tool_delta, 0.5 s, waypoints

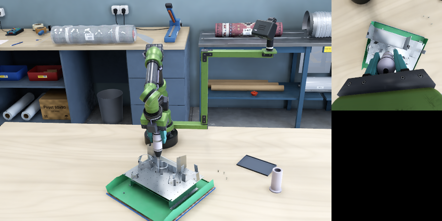R -56 683 1202, 8 95 30, 97 0 -26, 38. Camera 907, -2 42 91, 100 4 0

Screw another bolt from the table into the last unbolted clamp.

R507501481500500500490
